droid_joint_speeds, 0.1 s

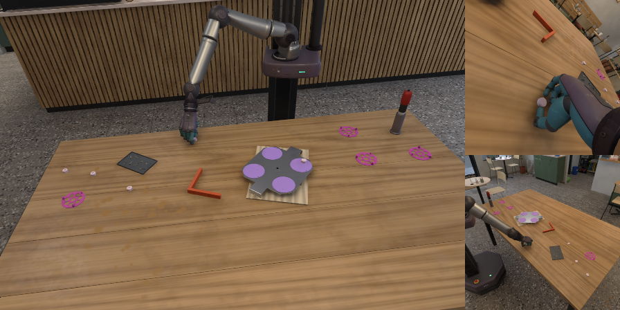R joints 69 70 28 77 19 18 -80, 509 -399 -4, 0 0 -100, 100 -1 0, 16, tips 17 25 107, 17 68 108, 6 44 74, -10 40 66, -21 39 59. Torso joints 680. Base. Camera 1681 -10 877, -77 -14 -62, -14 99 -4

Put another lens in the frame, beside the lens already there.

[0.00, 0.00, 0.00, 0.00, 0.00, 0.00, 0.00, 0.90, 0.000, 0.000, 0.000, 0.000, 0.000, 0.000, 0.000, 0.000, 0.000, 0.000, 0.000, 0.000, 0.000, 0.000, 0.000, 0.000, 0.000, 0.000, 0.00]
